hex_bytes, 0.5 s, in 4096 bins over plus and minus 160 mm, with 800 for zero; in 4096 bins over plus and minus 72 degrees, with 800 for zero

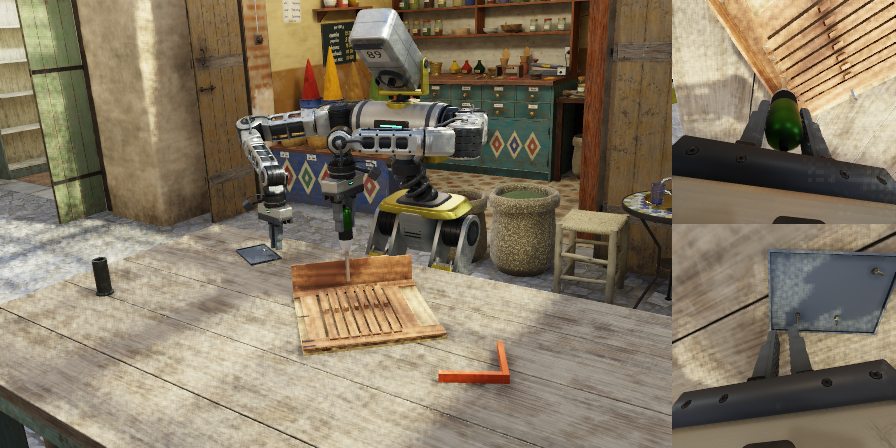R -215 636 1823, -4 100 -4, -66 0 75, 13. L -8 488 1520, -1 100 -1, -60 -1 -80, 36. Base. Camera 677, -2 30 95, 100 6 0

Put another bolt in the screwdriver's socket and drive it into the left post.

7908C48398027BC8A8DAB800800800800800800C44800800800
